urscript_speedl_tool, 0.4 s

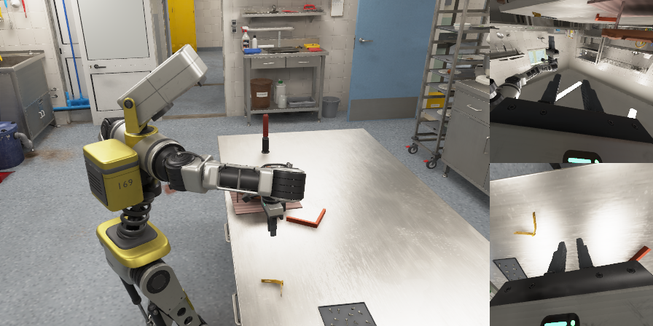R 82 794 1154, 2 100 -1, -21 1 98, 21. L -243 777 1557, 81 -8 -58, 57 -17 81, 40. Base. Camera 926, -1 42 91, 100 1 0

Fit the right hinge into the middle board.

speedl(in_tool([-0.005, 0.031, 0.000, 0.00, 0.00, -0.08]), a=5) # right
rq_move(207) # right
speedl(in_tool([-0.005, -0.011, -0.030, -0.08, 0.02, -0.01]), a=5) # left
rq_move(163) # left
set_base([0.000, 0.000, -0.468])
